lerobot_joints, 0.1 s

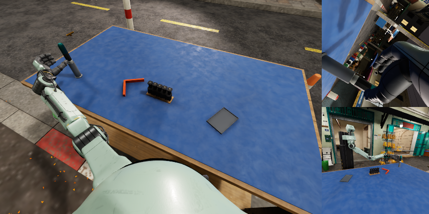R joints -42 51 56 -45 -31 -45, 837 503 160, 95 -28 -10, 28 96 -2, 62, tips 19 16 149, 27 97 150, 5 97 150, -16 98 145. Torso joints 409. Base. Camera 104 -7 622, 61 -6 -79, -10 -100 0
{"j1.pos": -41.7, "j2.pos": 51.1, "j3.pos": 56.2, "j4.pos": -44.9, "j5.pos": -30.8, "j6.pos": -45.2, "grip.pos": 54, "thumb_x.pos": 19.4, "thumb_y.pos": 15.7, "thumb_z.pos": 149.1, "index_x.pos": 26.9, "index_y.pos": 96.7, "index_z.pos": 150.3, "middle_x.pos": 5.1, "middle_y.pos": 96.9, "middle_z.pos": 149.7, "ring_x.pos": -16.0, "ring_y.pos": 97.5, "ring_z.pos": 145.4, "t1.pos": 409.5, "forward.pos": 0.0, "left.pos": 0.0, "turn_left.pos": 0.0}

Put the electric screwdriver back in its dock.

{"done": true}
